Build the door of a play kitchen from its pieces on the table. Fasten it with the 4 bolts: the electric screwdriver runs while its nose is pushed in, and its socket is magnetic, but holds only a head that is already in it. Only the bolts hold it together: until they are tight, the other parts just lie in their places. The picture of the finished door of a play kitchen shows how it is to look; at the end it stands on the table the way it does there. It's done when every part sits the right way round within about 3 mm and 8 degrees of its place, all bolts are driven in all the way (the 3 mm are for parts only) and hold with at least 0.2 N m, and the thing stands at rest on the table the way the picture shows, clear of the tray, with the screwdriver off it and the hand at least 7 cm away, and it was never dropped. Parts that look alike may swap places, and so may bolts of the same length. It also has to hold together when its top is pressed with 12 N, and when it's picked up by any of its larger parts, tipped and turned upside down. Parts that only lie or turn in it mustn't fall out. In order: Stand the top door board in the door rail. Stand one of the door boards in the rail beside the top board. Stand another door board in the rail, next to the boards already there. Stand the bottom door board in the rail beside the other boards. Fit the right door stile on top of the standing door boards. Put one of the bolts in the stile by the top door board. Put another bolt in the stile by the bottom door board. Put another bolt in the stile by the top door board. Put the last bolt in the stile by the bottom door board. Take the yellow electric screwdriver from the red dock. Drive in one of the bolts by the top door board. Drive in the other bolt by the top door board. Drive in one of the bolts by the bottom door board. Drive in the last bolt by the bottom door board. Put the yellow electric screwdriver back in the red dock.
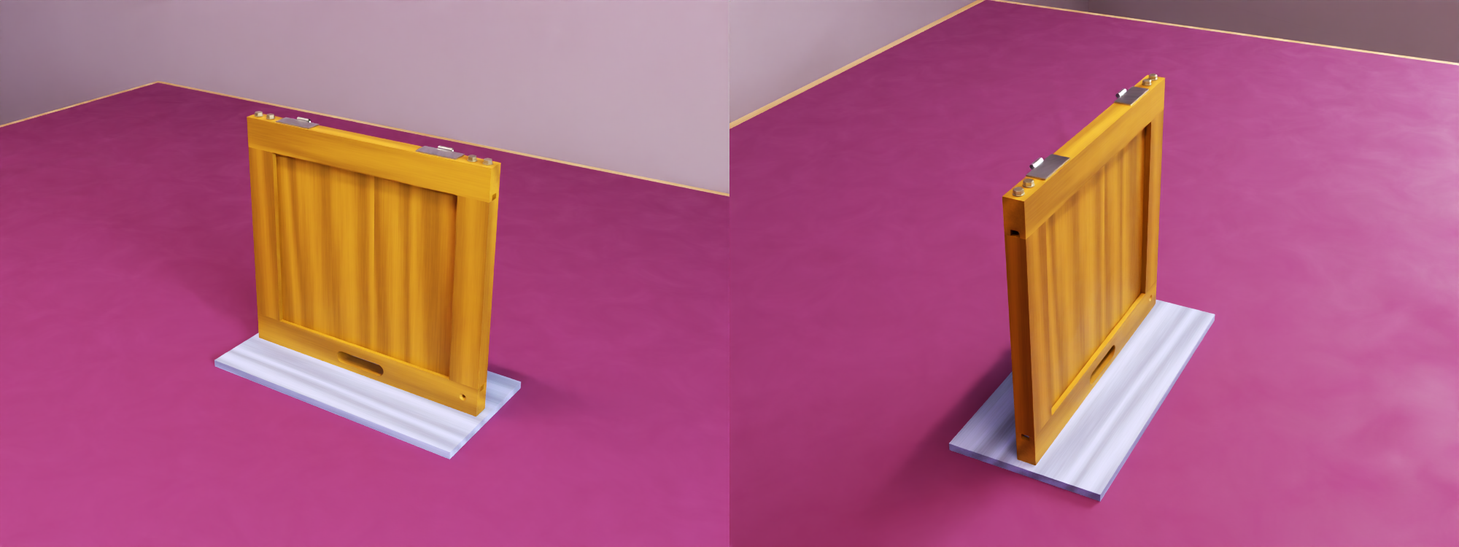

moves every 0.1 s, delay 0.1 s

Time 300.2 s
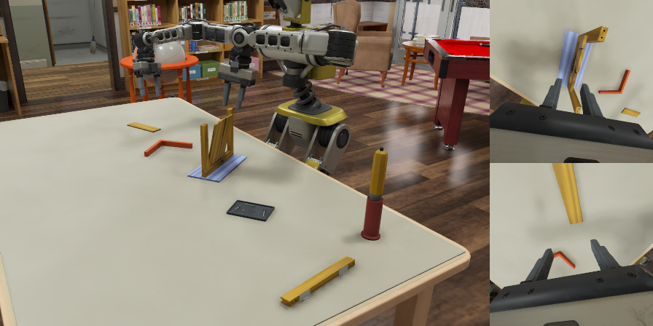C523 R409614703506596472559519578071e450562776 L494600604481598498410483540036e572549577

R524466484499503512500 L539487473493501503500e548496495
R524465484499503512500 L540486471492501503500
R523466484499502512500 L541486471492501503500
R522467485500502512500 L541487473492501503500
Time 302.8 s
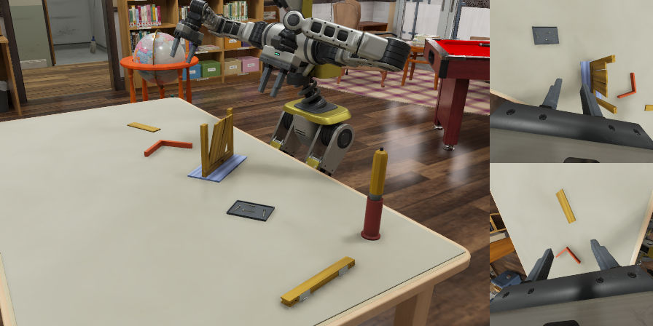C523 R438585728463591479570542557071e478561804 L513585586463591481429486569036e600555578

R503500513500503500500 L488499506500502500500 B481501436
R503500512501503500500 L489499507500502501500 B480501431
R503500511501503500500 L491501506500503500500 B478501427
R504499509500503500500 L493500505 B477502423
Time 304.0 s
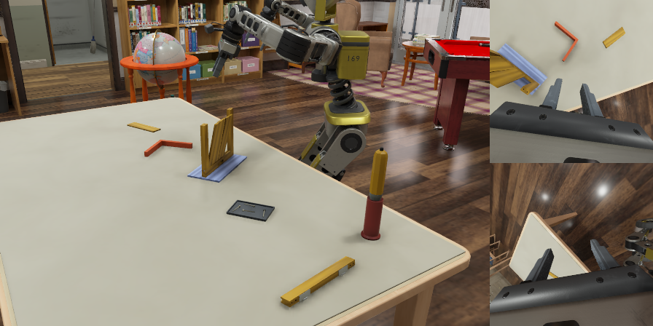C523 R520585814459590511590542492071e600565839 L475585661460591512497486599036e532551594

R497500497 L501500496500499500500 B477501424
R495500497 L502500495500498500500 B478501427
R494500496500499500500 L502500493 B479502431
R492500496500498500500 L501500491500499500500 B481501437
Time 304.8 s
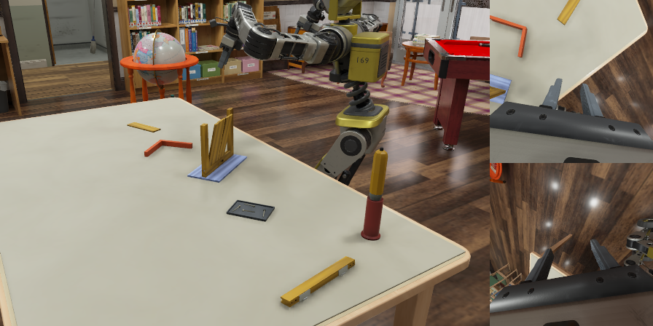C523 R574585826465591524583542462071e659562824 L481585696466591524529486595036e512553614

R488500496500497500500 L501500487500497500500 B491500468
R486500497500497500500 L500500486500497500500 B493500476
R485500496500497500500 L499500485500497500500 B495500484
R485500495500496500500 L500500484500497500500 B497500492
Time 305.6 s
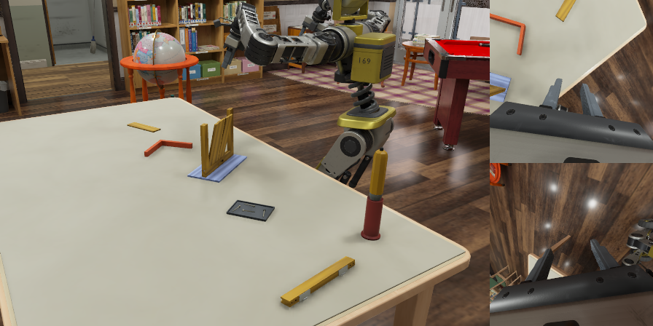C523 R576585824466591524583541463071e663558822 L483585693465591524529486595036e514557612

R499500500500499500500 L501500499
R499500500
hold
L500500499
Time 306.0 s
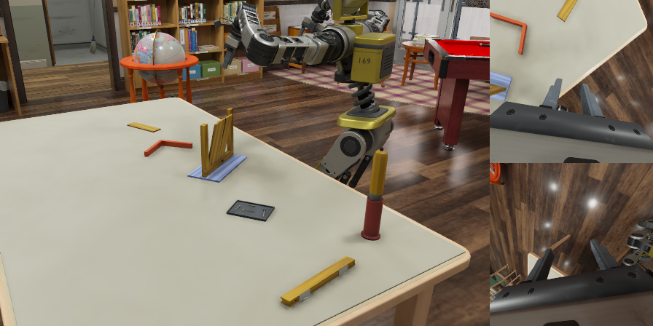C523 R575585823465591524583541463071e662557823 L484585693465591524528486595036e515557612

hold
hold
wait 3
B496500500
B487500500
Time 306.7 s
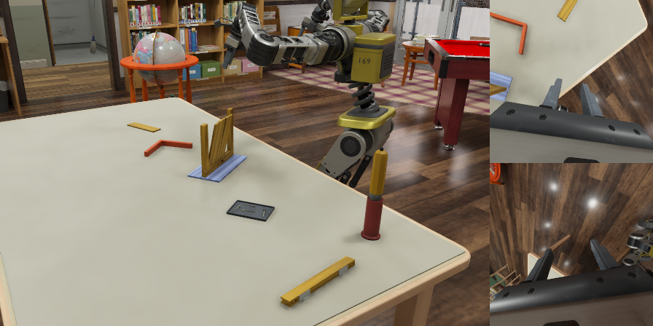C523 R575585823465591524583541463071e662557823 L484585692465591524528486595036e515557611

B475500501
R501499499 B464500501
B454500501
B446500501
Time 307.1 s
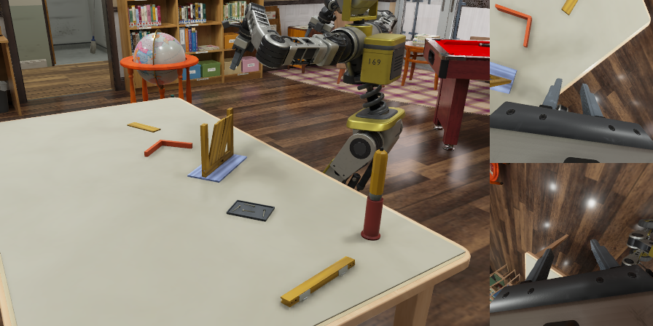C523 R586585815465591523583541463071e673557814 L496585684465591524528486595036e527557603

B440500501
B436500501
R500500499 L500500499 B434500501
B434500502
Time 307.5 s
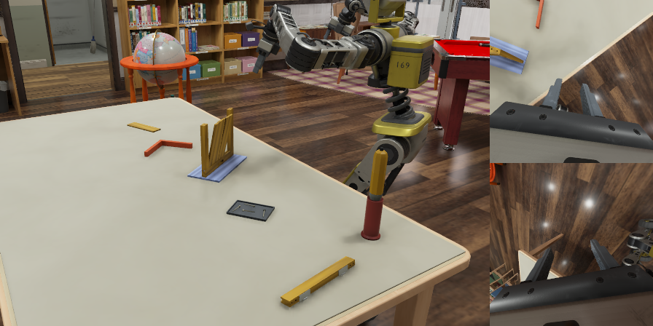C523 R609585799465591523583541464071e695557799 L518585668465591524528486595036e550557587

L500500499 B436500502
B439500501
L500500501 B445500501
R500500501 B452500501
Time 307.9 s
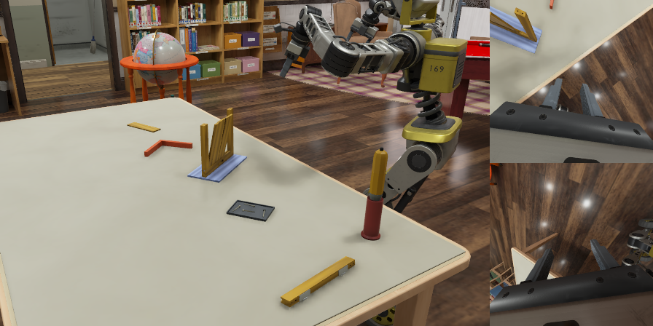C523 R630585784465591523584542464071e717557784 L541585652465590524527486595036e573558571

B461500501
B471500500
B482500500
B493500501
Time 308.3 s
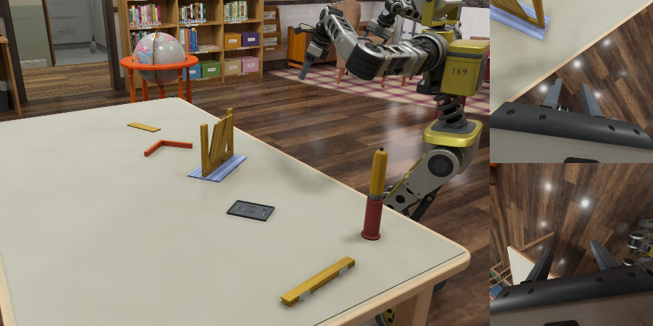C523 R642585776465591523584542464071e728557777 L552585644465590524527486595036e584558564

R498501500 L499501500 B502500505
R494501499500499500500 L499501496500499500500 B508500512
R490500497500497500500 L500501490500497500500 B514500521
R486500496500496500500 L502500485500496500500 B519500531
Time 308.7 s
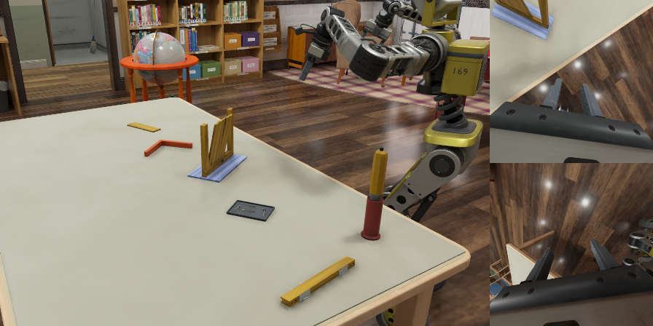C523 R633585776463591521585542469071e720557781 L550585640463590522522486596036e586558561

R483500495500496500500 L502500484500496500500 B524501539
R483500494500497500500 L503500484500497500500 B529501547
R485500493500497500500 L503500484500497499500 B534502554
R486500493500496500500 L504500486500496499500 B538502561
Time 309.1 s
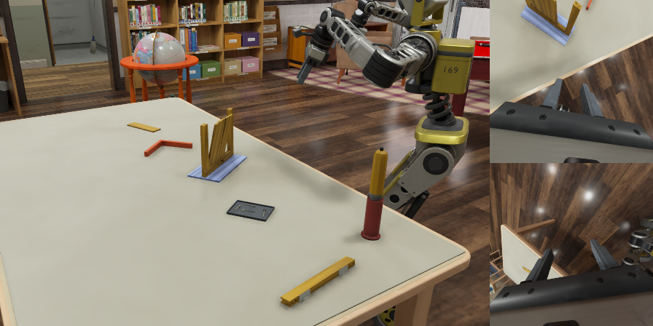C523 R600585772460591514590542486071e685555792 L545585622460591515503486599036e595561552

R488500493500496500500 L505501488500496500500 B541503567
R490500493500497500500 L505501489500497500500 B544503572
R491500494500498500500 L505500490500498500500 B547503575
R492500495500498500500 L504500493500498500500 B549503578
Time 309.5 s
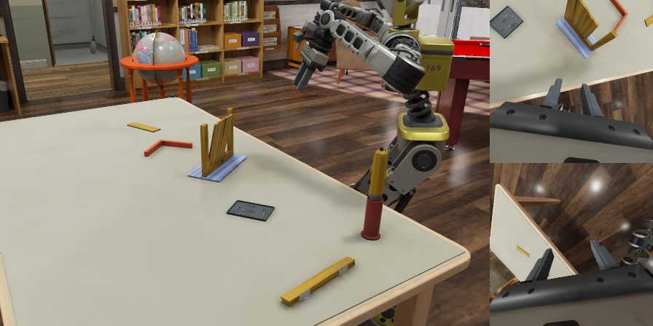C523 R556585758458591503591542509071e634553799 L542585599458590504478485596036e607563544

R495500495 L504500495 B551504581
R497500495500499500500 L504500495500499500500 B551504582
R497500496 L503501496500499499500 B551504582
B551504581
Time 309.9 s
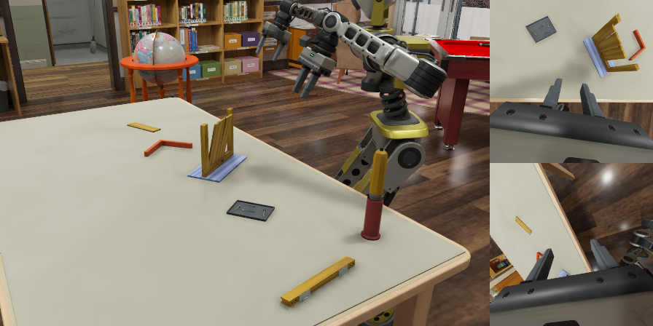C523 R518585736459591493586541530071e592553795 L542585578458590494456485589036e616564541

R500500500 L500500500 B550504579
R501500502 L498500501 B548503576
R503499504 L497500502500501500500 B545503573
R503499506500501500500 L495500503 B542503568
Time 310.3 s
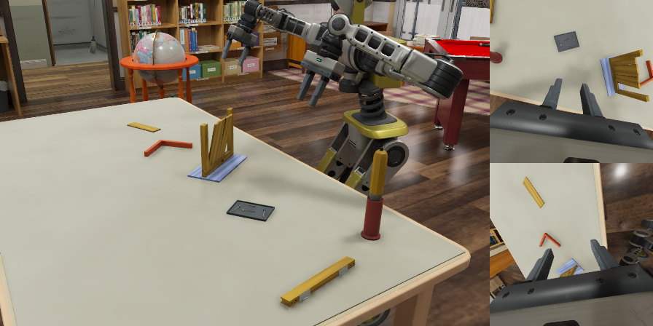C523 R482585703462591483575541551071e531553776 L544585556461591484435486574036e627564539

R503499507500502500500 L493500503500502500500 B538502562
R504500509500503501500 L491500503500502500500 B534502555
R504500512500503501500 L490500504499503500500 B530501548
R503500512500503500500 L489500505500503500500 B526501541
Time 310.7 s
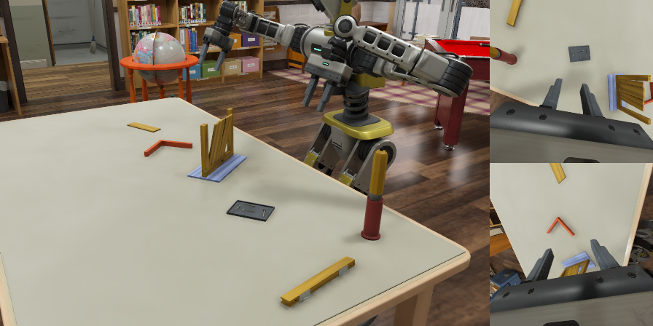C523 R466585682464591478568542560071e508554763 L546585544464591479426486565036e630562538

R502500514500503500500 L487500505500503500500 B520501533
R503500515500503500500 L486500505500504500500 B515500524
R504499517500504500500 L485499505500504501500 B509500514
R503500518500504500500 L483499506500504501500 B504500506
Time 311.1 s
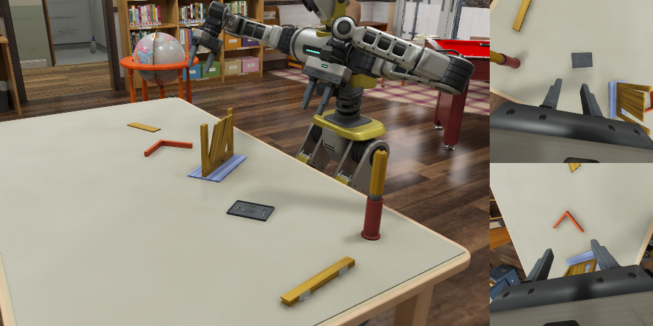C523 R457585674465591477566541563071e493556754 L543585539464591478424485563036e629560536

R503500517500504500500 L485500506500504500500
R502499513500503500500 L489500505500503500500
R501500508 L493500503
R501500503500501500500 L496500501
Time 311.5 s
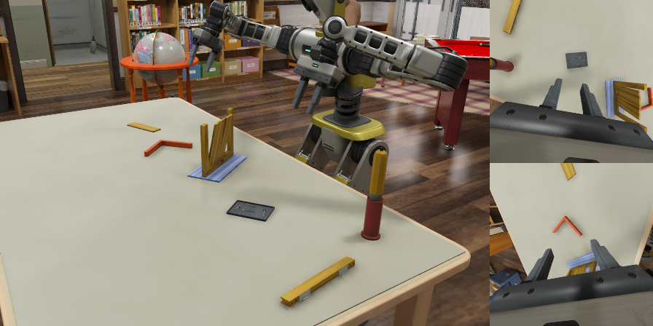C523 R458585679464591478568542560071e496558757 L538585541463591479426486566036e624558534

hold
R500500500
hold
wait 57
R496503502501500500500
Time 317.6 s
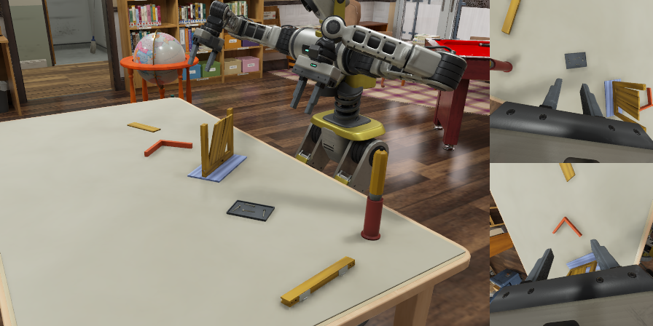C523 R458585679464591479569542559071e496558757 L538585541463591479426485566036e624558534

R487512506504499500500
R478521510506498501500
R471526513508498501500
R468529516509498501500
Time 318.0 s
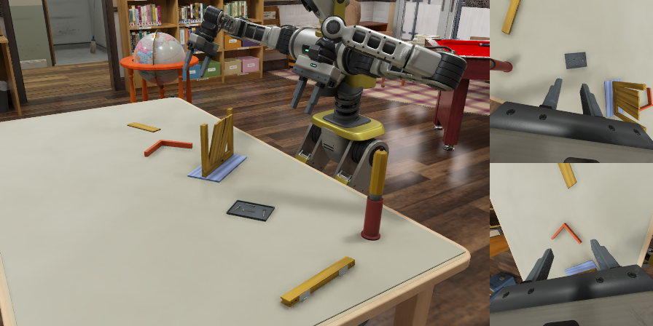C523 R452591682463592484568538563071e496559757 L538585541463591479426485566036e624558534

R467530515509497500500
R467530515509497500500
R468531516509497501500
R469531518509497501500
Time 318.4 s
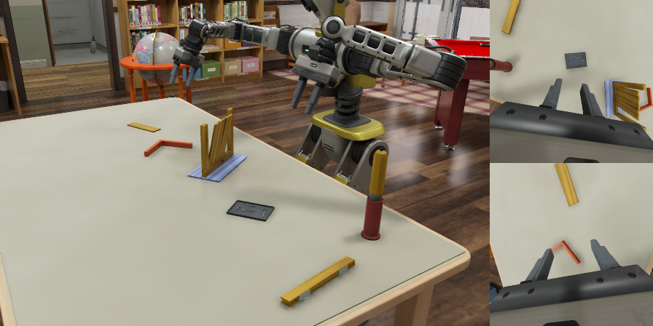C523 R435606690464593496564528571071e492561754 L538585541463591479426485566036e624558534

R470531518510497500500
R469530517510498500500
R468529516509497500500
R467528516509497500500e486501484
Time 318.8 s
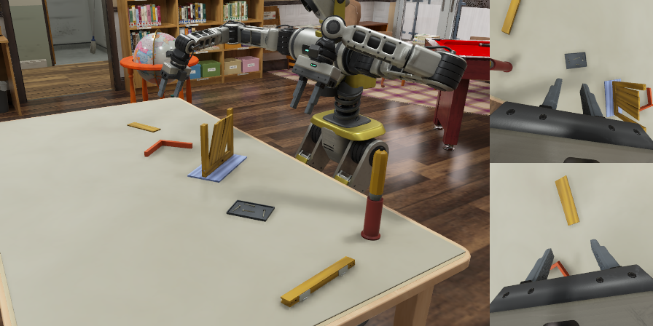C523 R422619697464593508561517577071e487563749 L538585541463591479426485566036e624558534

R467529517509497500500
R467528516509497500500
R469527515509498499500
R473521512507498499500
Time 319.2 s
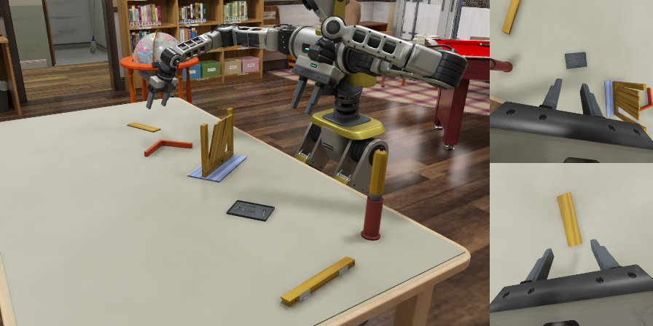C523 R408631704465592519558505581071e481565740 L538585541463591479426485566036e624557534

R481515508505499500500
R488508505503499501500
R494504502
hold
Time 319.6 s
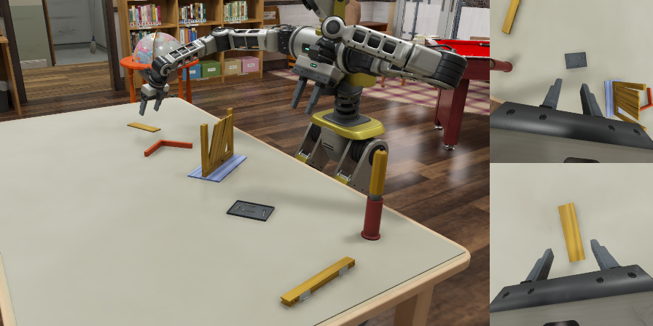C523 R402636707465591524557501582071e478567735 L538585541463591479426485566036e624557534

R500499499500500500500
hold
hold
R500500500
hold
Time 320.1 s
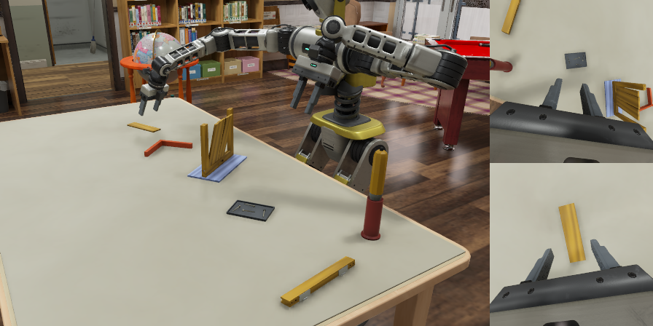C523 R402636707465591524557501582071e478567735 L538585541463591479426485566036e624557534

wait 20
R500500500500500500496
R500510501
R499524501500500500490
R499533502
R499534503
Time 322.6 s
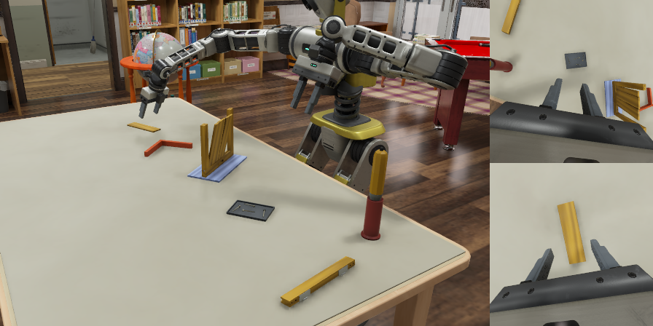C523 R402643707465591524557501582071e477570733 L538585541463591479426485566036e624557534

R499527502
R499518502
R500509501
R500504501500500500460
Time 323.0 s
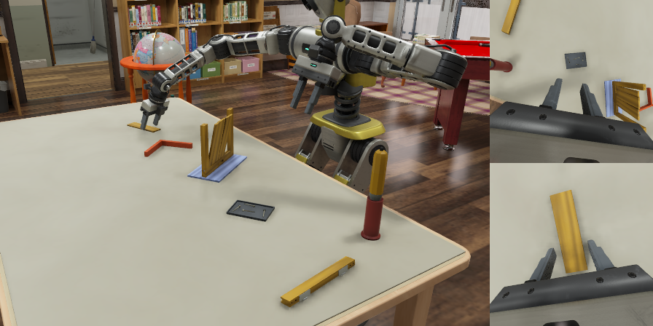C523 R401652708465591524557501582061e477574730 L538585541463591479426485566036e624557534

R500501500500500500460
R500501500500500500460
R500501500500500500490
R500501500500500500490
R499495500500500500490
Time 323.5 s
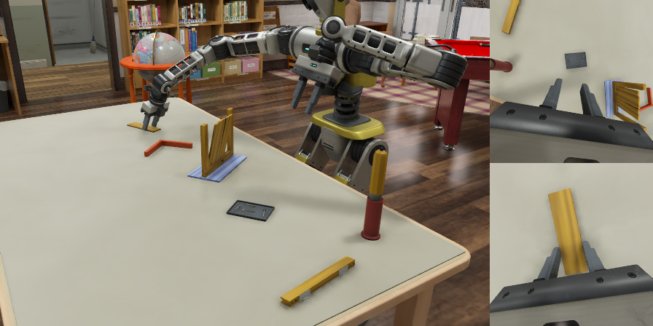C523 R402653708465591524557501582042e477574730 L538585541463591479426485566036e624557534

R498485500
R499474499 L499497510503497500500
R501468499 L496493525507491500500
R504468499499496499500 L493489537510487501500
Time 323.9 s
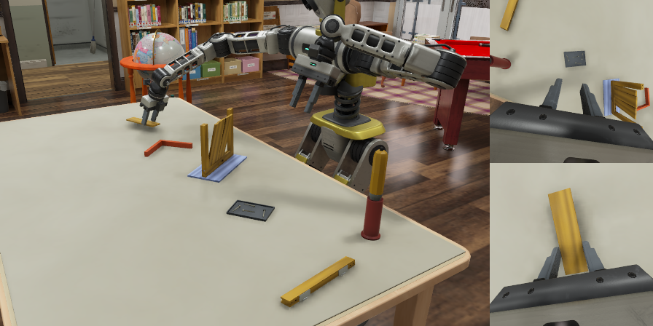C523 R401644708464590523557501582042e478570733 L537584546464592481422482560036e621556533

R509473499496491499500 L490486543512484501500
R517480498493485499500 L489485546513482500500
R523487497491478498500 L488485548513481499500e461477499
R527491495489473499500 L487486549514480499500
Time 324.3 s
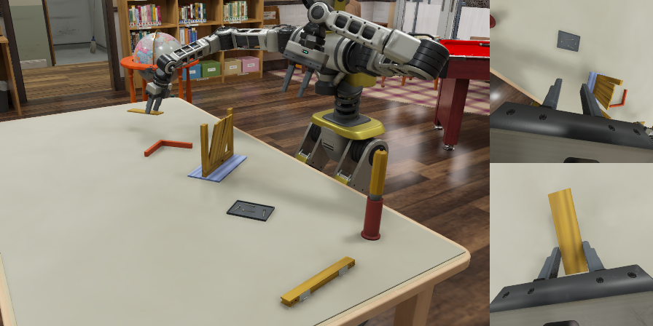C523 R408634707463593507537508592042e485566745 L532578565468594489410473535036e606548532

R529491493487471500500 L486487550514480498500
R532489491487471502500 L486487549514479498500
R534488489487471504500 L486486547514478497500e463475512
R535485488486471507500 L484485546514478497500
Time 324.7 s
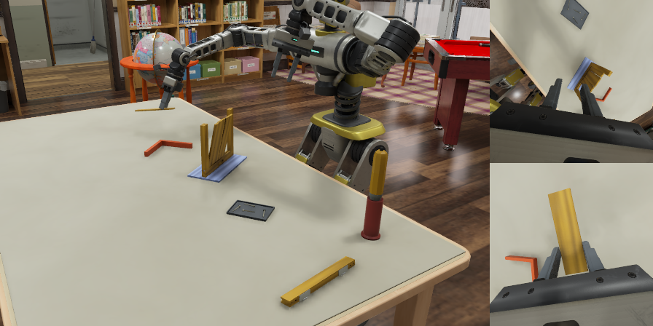C523 R422630703464590474495526597042e499565759 L526572586473596500404473499036e589537535

R535482487486471508500 L482486547514478496500
R534480486486472510500 L479487547514477495500
R534478485486473512500 L477487547514476495503e465480524
R535477484486474514500e530501514 L477488546514476494500
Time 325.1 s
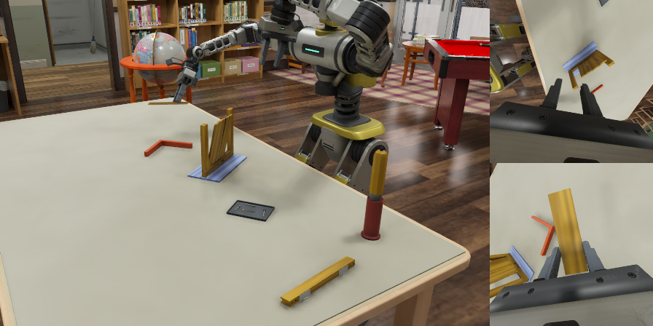C523 R437621698468576443453539579042e513562768 L517566607478597511409484462039e572528545

R536474480485475515500 L478487544514476492496e470484527
R536472477484476516500e526509509 L477488543513475491500
R537471476484478518500 L475489543513475491500e472487529
R538472476484479519500e525518506 L474491542513475490500
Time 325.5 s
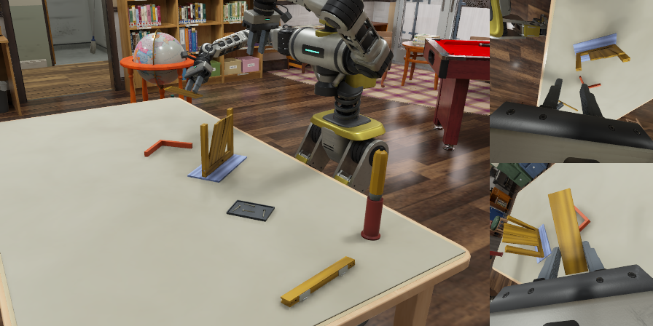C523 R453609689476554419421538548042e524565772 L507561626485596523429506430035e559522557

R538469475483481520500 L474490540512475489500
R538470474483482520500 L473493539512475488500
R536468474483484521500 L470492537511475487500
R534468474483486521500e512526497 L469493533510476486500
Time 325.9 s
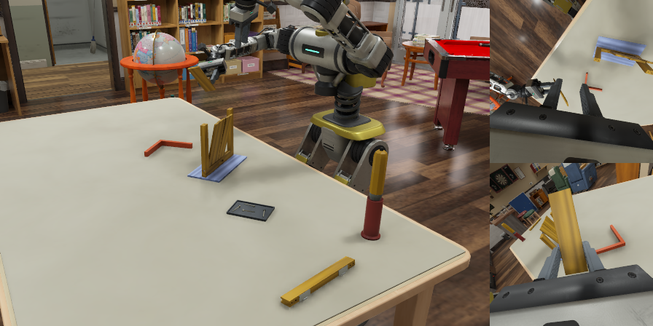C523 R469596678488526404403518518042e533574774 L495557643491593535463530412035e548520572

R532469475483489519500 L470494530509477487500
R527474479486492515500 L475496523508482490500
R521482486491495511500 L483498515506488493500
R512490493495497506500 L490498508503493496500
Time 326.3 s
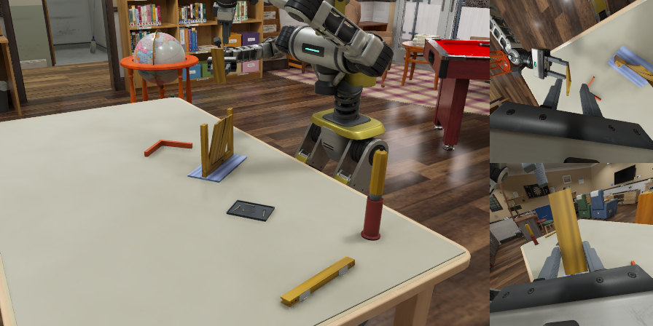C523 R480585669496504400400497504042e536582772 L484555653496590544493544410035e541522584

R505496498
hold
R500500500500500500500
hold
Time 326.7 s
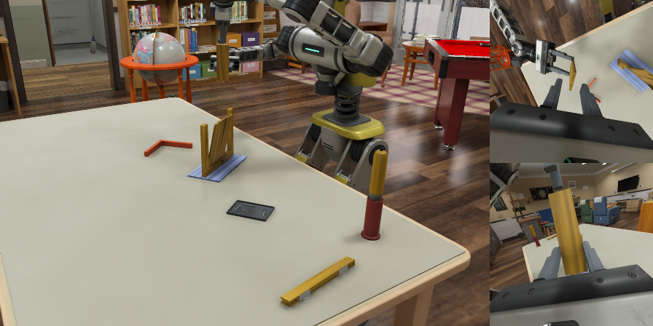C523 R482584668497503400400495503042e537583772 L484555654496589544496544410035e540522585

hold
hold
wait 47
L500501501500500500492
L499508503
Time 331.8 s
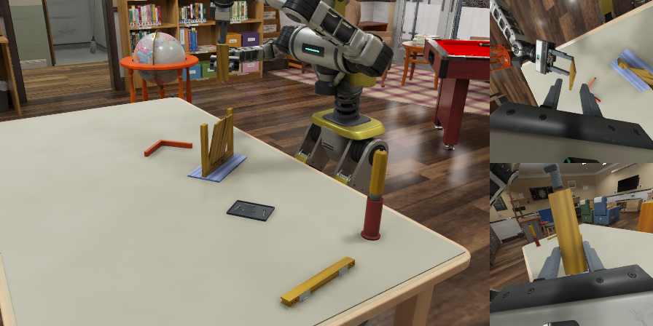C523 R482584668497503400400495503042e537583772 L484555654496589544496544410033e540522585

L498516506500500500491
L498520508
L498519509500501500500
L499515507
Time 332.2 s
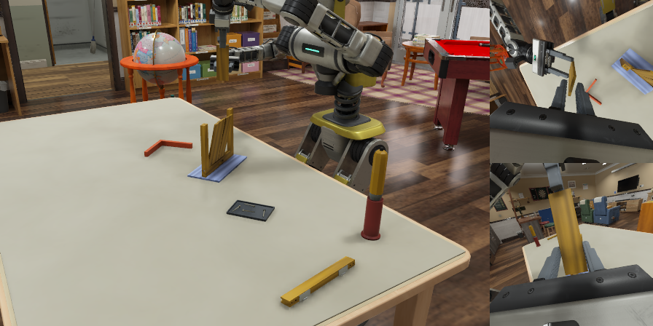C523 R482584668497503400400495503042e537583772 L483562657496589545495544411018e538525585

L499510504
L500505502
L500502502501500500482
hold
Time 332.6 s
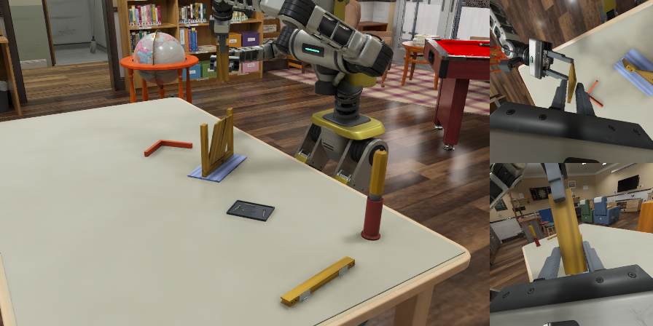C523 R482584668497503400400495503042e537583772 L483565658496589545495544411018e537526586

L499500500500500500500
hold
R500500500500500500524
hold
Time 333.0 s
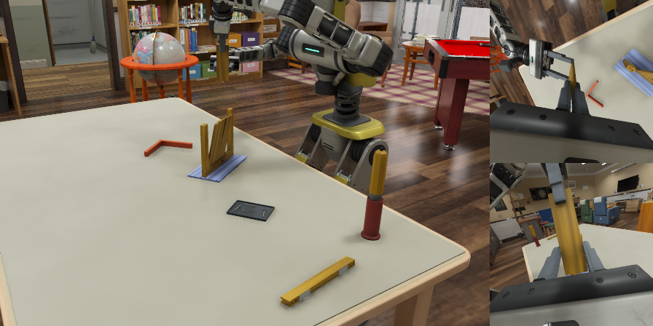C523 R482584668497503400400496503060e537583772 L482565658497589545495545411005e537527586

hold
hold
R500500501
R499500513
R499500526501500501500
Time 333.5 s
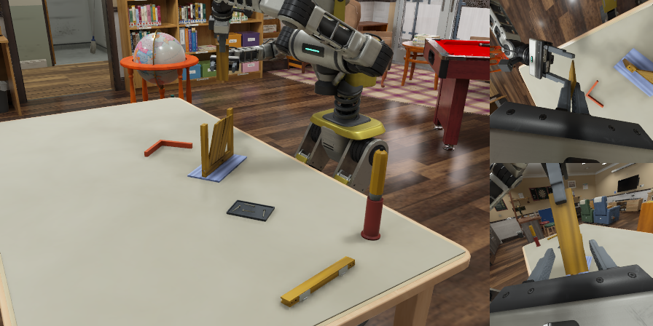C523 R482584669497503400400495502066e537583772 L482565658497589545495545411005e537527586

R496500529506502502500
R492502524512504503500 L501500499500501500500
R487504513519506504500 L507505493498507504500
R483506503525508505500e489472506 L515511486497514510500
